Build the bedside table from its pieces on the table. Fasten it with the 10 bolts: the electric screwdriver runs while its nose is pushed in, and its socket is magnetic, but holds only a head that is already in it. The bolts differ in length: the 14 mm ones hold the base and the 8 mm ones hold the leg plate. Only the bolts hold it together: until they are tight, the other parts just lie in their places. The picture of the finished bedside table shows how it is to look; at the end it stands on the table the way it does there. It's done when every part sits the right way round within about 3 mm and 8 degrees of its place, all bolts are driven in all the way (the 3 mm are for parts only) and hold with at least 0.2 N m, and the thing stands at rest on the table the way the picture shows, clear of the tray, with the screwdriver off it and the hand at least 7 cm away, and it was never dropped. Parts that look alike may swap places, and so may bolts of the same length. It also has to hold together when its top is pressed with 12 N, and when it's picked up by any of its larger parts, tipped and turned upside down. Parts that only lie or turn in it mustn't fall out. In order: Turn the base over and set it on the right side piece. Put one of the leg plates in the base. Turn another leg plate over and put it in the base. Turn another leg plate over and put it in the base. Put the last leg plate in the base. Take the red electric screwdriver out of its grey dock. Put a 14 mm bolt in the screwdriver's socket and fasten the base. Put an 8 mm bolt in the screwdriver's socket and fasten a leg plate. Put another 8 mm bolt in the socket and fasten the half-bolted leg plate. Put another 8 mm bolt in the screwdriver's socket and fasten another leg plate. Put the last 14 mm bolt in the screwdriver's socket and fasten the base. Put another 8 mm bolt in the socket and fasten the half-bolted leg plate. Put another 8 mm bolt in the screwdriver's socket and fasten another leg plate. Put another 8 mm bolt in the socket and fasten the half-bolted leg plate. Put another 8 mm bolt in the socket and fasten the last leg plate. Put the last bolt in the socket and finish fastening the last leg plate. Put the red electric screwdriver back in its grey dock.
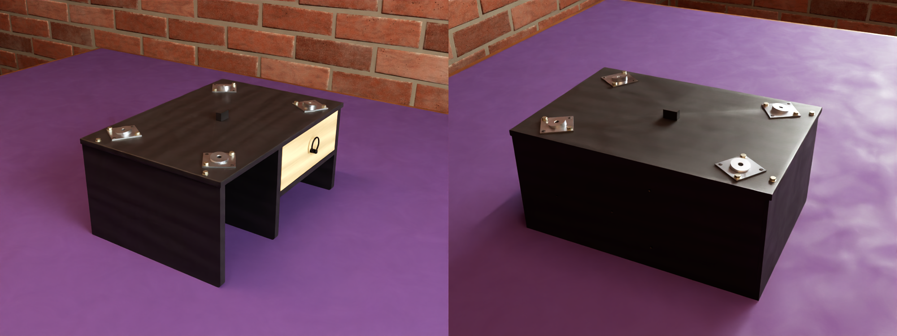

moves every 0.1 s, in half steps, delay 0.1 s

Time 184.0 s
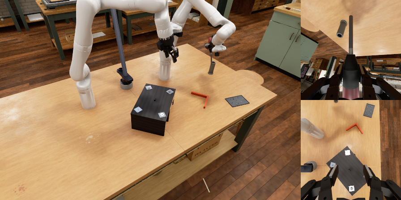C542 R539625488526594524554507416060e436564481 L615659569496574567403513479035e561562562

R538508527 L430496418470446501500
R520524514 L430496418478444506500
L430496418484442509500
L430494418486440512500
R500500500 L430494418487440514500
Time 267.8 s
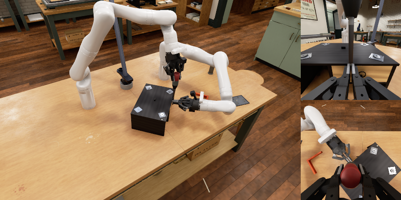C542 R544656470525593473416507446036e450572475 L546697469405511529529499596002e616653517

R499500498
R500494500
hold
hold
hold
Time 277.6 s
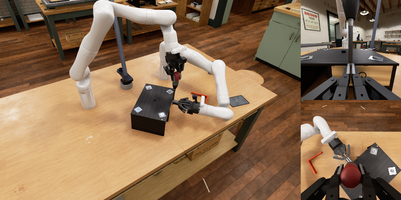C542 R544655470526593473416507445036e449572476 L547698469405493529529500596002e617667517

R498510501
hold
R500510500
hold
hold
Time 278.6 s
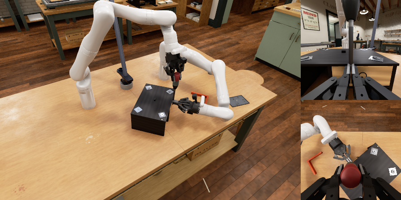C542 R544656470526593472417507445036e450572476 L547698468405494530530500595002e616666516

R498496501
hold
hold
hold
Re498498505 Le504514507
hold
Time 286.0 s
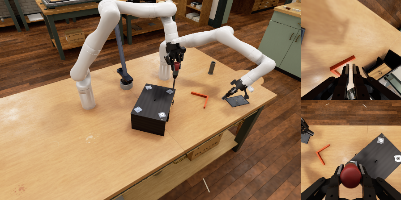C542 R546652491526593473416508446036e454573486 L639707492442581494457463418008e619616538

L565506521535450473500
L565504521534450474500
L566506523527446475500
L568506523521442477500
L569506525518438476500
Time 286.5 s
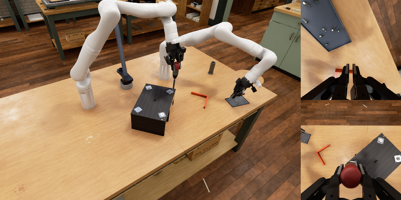C542 R546651491526593473416508446036e454573486 L656708500464593495500495400008e615611537

L569506525516438475500
L568504523513438474500
L568504523513438474500
L565506521511440475500
L559514519511446478500
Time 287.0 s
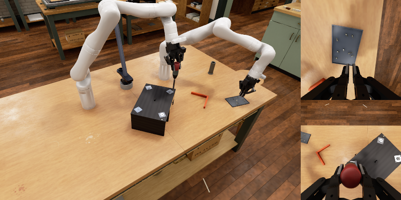C542 R546651491526593473416508446036e454573486 L674709509491599494559501419008e611606536

L554528518510454481500
L541544516509464483500
L521548509506478490500
L507538501
L501520497
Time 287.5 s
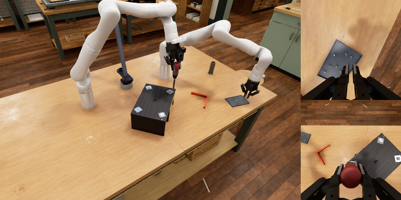C542 R546651491526593473417508446036e454573486 L680718512501600499576498435008e610610531

hold
hold
hold
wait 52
R500500500 L500504500
R500502500 L501510502500502500500
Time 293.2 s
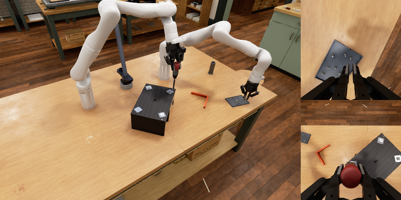C542 R546651491526593473416508446036e454573486 L680718512501600499576498435008e610610531

R500504500 L499514503
R500506500 L499512503500502500500
R500504500 L500510500500504500500
R499504498 L500512500
L500512500500502500500
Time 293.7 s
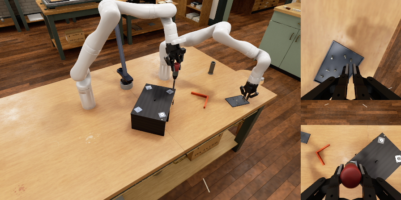C542 R546653491526593473417508445036e454573486 L680721512501600499574499433008e611611531

R500500500 L500510500
R501500502 L500510500
L500512500
R500504500 L500510500
R500506500 L500508500
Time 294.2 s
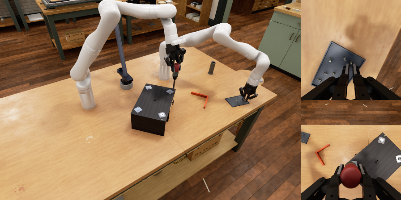C542 R546654491526593473417508446036e454573486 L680724512501600499574498432008e612613530

R500508500 L500508500
R500510500
R500514500
R500516500
L500502500500500500497
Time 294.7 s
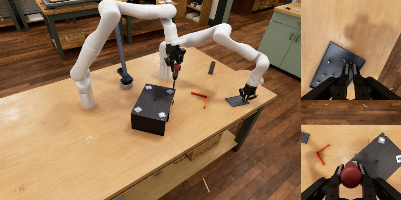C542 R546654491526593473417508446036e454573486 L680725512501600499574498432008e612613530

R499514498
hold
hold
hold
hold
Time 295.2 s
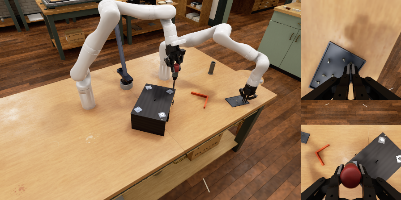C542 R546656491526593473417508446036e454573486 L680725512501600499574498432002e612613530

R500506500
L498504501
hold
L498506501
R500510500
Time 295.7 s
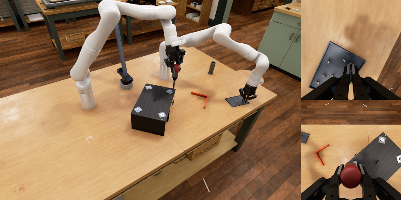C542 R546655491526593473416508446036e454573486 L680725512501600499574498432002e612613530

hold
hold
hold
hold
hold
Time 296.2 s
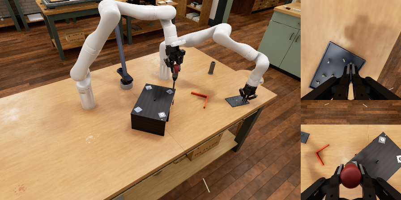C542 R546655491526593473417508446036e454573486 L680725512501600499574498432002e612613530

R500510500
hold
hold
hold
R500510500
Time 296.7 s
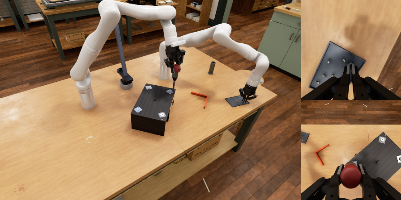C542 R546656491526593473417508446036e454573486 L680725512501600499574498432002e612613530

hold
hold
hold
R500510500
hold
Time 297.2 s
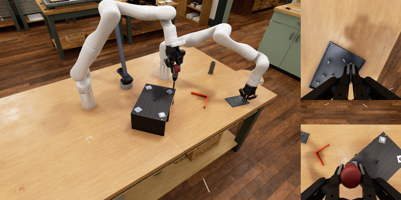C542 R546656491526593473417508446036e454573486 L680725512501600499574498432002e612613530

hold
R500510500
hold
R500510500
hold
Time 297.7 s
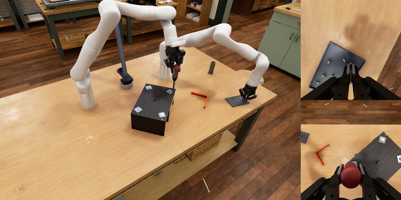C542 R546656491526593473416508446036e454574486 L680725512501600499574498432002e612613530

R500510500
R500510500
hold
hold
hold
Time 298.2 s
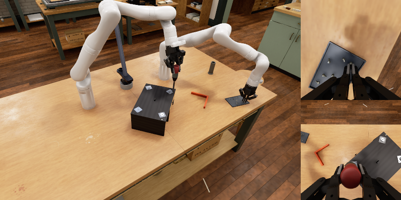C542 R546656491526593473417508446036e454574486 L680725512501600499574498432002e612613530

hold
R500512500
hold
hold
hold
R500512500
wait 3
R500512500
hold
hold
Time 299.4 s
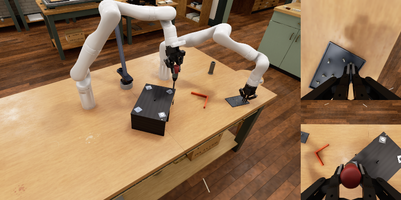C542 R546656491526593473416508446036e455574486 L680725512501600499574498432002e612613530

hold
hold
hold
hold
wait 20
R500512500
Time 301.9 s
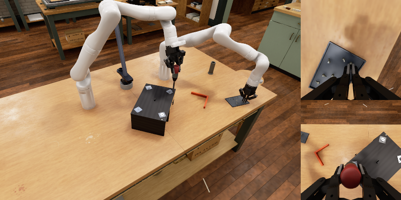C542 R546657491526593473416508446036e455574486 L680725512501600499574498432002e612613530

hold
hold
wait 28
Re500500509
hold
hold
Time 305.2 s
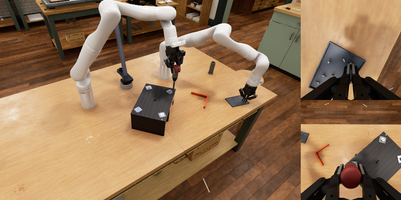C542 R546657491526593473416508446036e454573486 L680725512501600499574498432002e612613530

hold
hold
hold
hold
hold
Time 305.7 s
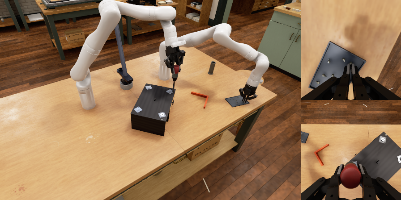C542 R546657491526593473416508446036e454573486 L680725512501600499574498432002e612613530

hold
hold
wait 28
R500504500 L498490501
R500496500 L497468499500502500500
R500486500 L493438495499510503500
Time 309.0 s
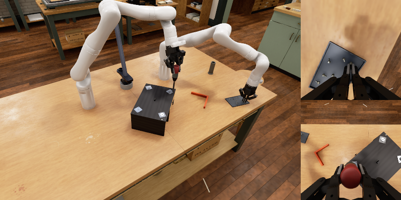C542 R546656491526593473416508446036e454573486 L680725512501600499573499432002e611612531

R498476501 L481420490498520505500
R498454497 L462432489497534511500
R499436489 L445448485495550516500
R496444465 L435466479496560521500e508490523
R493450439 L432476477497564523500
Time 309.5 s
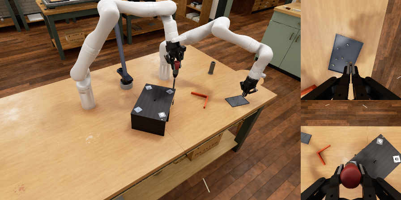C542 R545645488526593473417508445036e452572486 L670707508489599497544502410002e609604536

R492460422 L431484479497566523500
R492470422 L429488480495566524500
R494490437 L429490480492566523500
R495508464 L430490478490564524500
R497520486 L433490478488562523500e509514500
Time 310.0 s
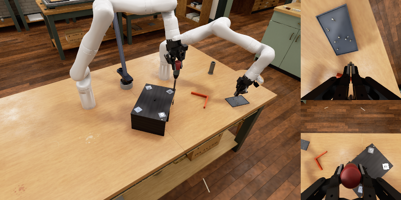C542 R544640471526593473417508446036e447570479 L653704500470595504484499401002e610605535

L434490477483560523500
L436488481478558526500
L435486479476558527500
R498500501498500501500 L434486480476558527500
L433484478476558530500
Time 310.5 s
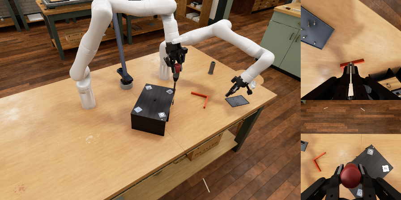C542 R543642470526593473416507446036e447570479 L636702492452588508437473427002e612608535

L432488481474558531500
L428490479471558530500
L426490475468556529500
L427488477465554531500
L431488479461550533500
